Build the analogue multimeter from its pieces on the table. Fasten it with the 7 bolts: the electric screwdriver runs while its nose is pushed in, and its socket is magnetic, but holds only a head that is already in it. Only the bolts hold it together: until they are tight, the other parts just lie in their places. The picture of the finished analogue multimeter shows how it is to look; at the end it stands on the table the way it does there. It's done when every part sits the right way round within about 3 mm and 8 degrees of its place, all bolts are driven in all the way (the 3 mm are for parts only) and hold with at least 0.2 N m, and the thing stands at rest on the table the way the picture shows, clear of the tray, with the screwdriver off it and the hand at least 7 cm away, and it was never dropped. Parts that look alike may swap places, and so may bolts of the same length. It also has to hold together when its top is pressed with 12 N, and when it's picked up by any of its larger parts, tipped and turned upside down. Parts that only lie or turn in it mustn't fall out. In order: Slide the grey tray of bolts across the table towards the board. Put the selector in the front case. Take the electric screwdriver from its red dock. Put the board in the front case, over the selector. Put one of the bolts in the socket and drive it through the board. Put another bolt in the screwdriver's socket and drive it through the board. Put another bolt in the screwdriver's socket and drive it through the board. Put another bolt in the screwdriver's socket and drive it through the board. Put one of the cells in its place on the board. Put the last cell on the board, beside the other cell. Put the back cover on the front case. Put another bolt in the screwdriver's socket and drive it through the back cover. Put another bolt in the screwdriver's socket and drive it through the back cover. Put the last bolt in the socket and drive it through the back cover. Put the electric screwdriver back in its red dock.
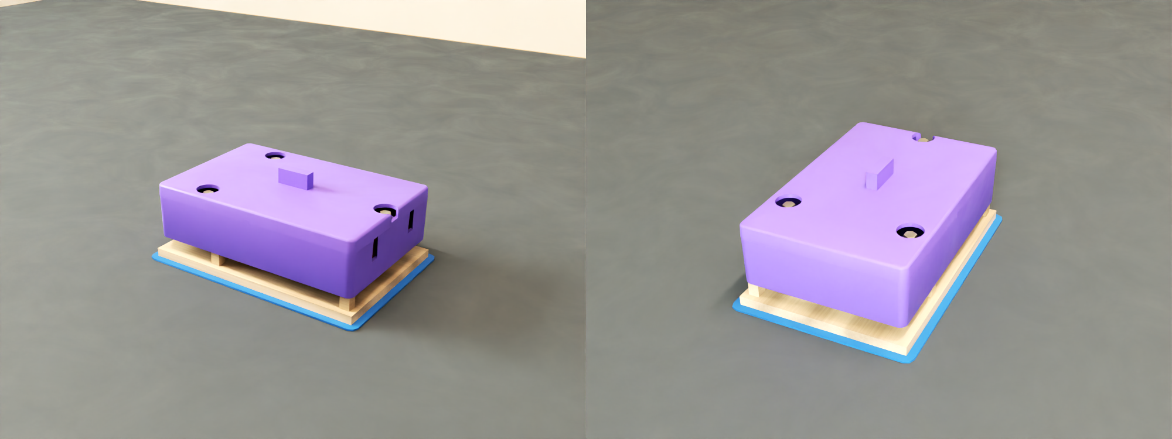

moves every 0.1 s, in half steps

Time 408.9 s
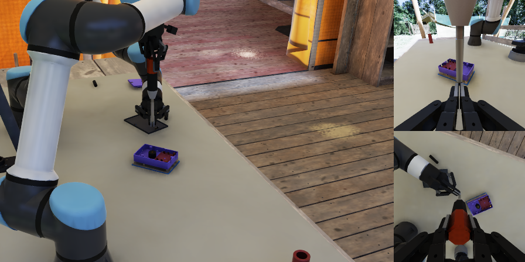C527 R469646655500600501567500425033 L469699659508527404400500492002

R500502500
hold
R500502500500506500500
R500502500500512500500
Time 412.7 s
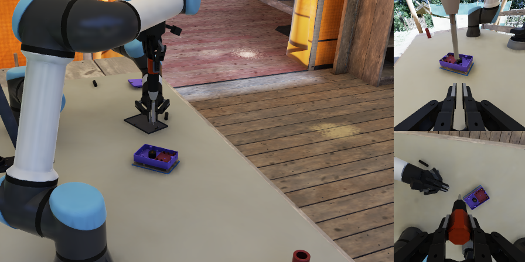C527 R471643645500600501551501414033 L469698666507540408400509496010

R517506404 L497498540535508485500
R516508402 L497500540535508485500
R517512404 L495500540534510487500
R515516408 L497500540534512487500
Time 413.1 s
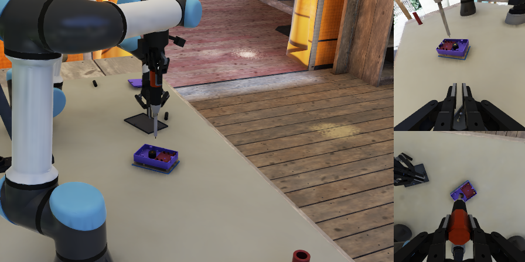C527 R475646624500600501551501414033 L468698675507560421402519506010

R512522420 L497500540534514487500
R510526439 L497500540534514489500
R506526461 L497502540535514490500
R503522479 L497504540535514491500
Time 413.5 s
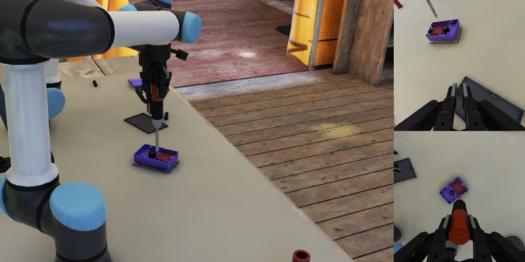C527 R477652612500600501551500414033 L467698684505578437405524522010

R500512491 L499502541535516491500
L499502541535516491500
R500498500 L499504541534516493500
L499506541533518495500
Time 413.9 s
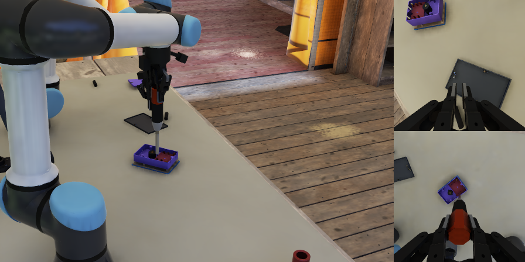C527 R477654611500600500551500414033 L467699693504590457410522538010

L499508541535518496500
L498510539535518496500
L497514536532518497500
L497518536534520498500
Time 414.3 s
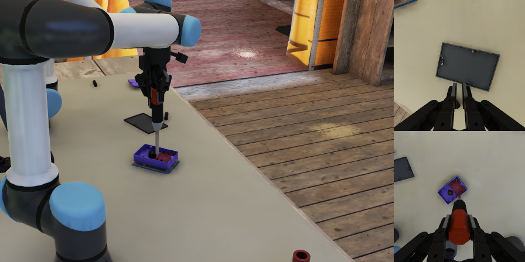C527 R477654611500600500551500414033 L467702702502598479417513554010

L498522530533518500500
L497522521528516502500
L500520511522512501500
L498518504515510500500
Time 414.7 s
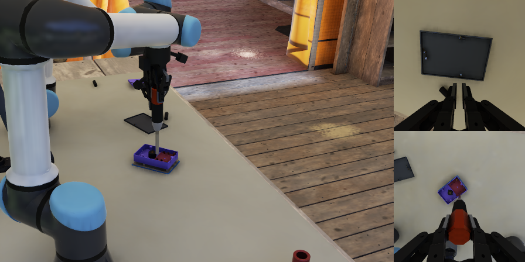C527 R477654611500600500551500414033 L467706706501600497423502564010

hold
hold
L500500500502500501500
hold
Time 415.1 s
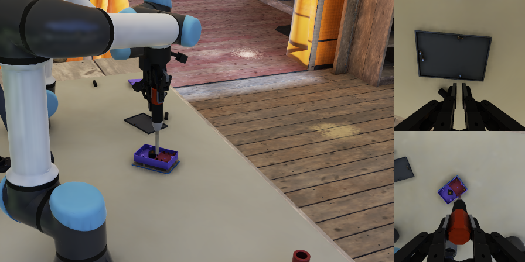C527 R477654611500600500551500414033 L466707706500600500425500566010

hold
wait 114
R499502502
R499510502
R497516501
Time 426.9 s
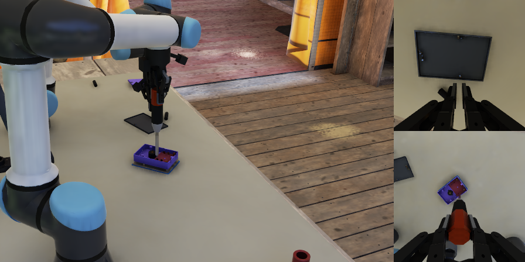C527 R476655611500600500551500414033 L466707706500600500425500566010

R497516501
R497512501
R498508499
R500504500
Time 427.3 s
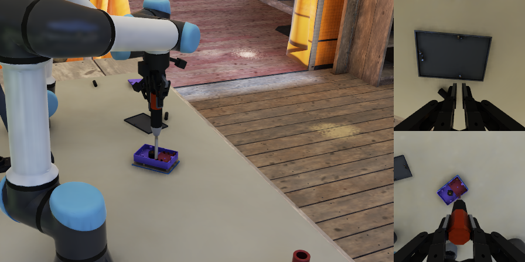C527 R476658611500600500551500414033 L466707706500600500425500566010

R500504500
R500504500
R500504500
R500502500
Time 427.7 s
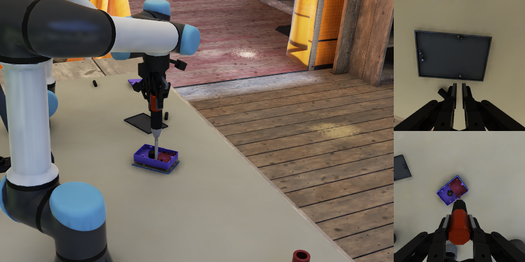C527 R476660611500600500551500414033 L466707706500600500425500566010

R500502500
hold
R500500500
hold
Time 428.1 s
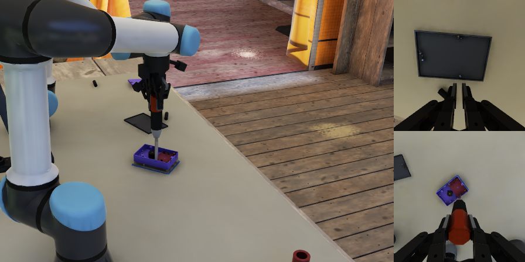C527 R476660611500600500551500414033 L466707706500600500425500566010

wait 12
R500500500
R500504500
R500508500
R500508500
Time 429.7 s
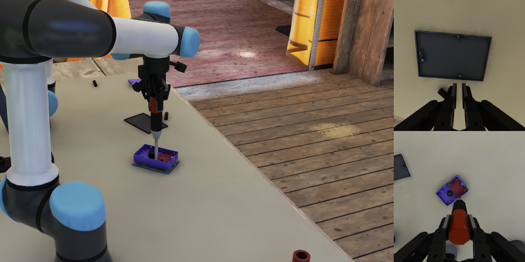C527 R476661611500600500551500414033 L466707706500600500425500566010

R500508500
R500508500
hold
hold
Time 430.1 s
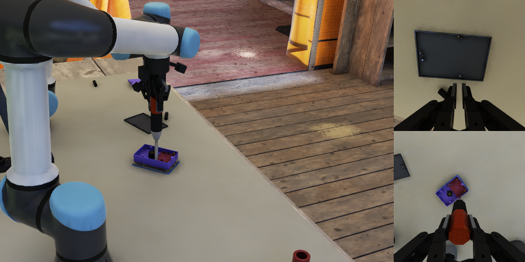C527 R476662612500600500551500414033 L466707706500600500425500566010

hold
hold
hold
L500500500500500500506
